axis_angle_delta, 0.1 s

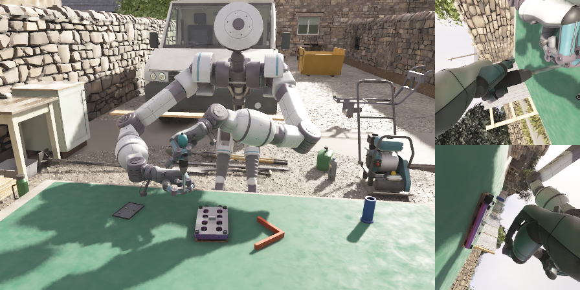R 843 -137 125, 82 57 -8, -56 82 9, 0, tips 26 50 132, 28 66 135, 9 55 82. L 904 -122 266, 89 18 -42, -21 98 -3, 0, tips 83 -119 98, 31 -41 94, 8 -40 76. Base. Camera 1922 126 689, -94 -12 -33, -13 99 0

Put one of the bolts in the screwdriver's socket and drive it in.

right position: 0.1 0.0 0.3; rotation: 0.34 -0.94 0.00 3.5; thumb: -0.1 0.3 -0.1; index: 0.0 -0.3 -0.2
left position: 0.0 0.0 -0.3; rotation: 0.20 -0.98 0.08 0.7; thumb: 0.0 0.1 0.0; index: 0.0 0.0 -0.8; middle: -0.1 -0.5 -0.5
base: 0.0 0.0 0.0
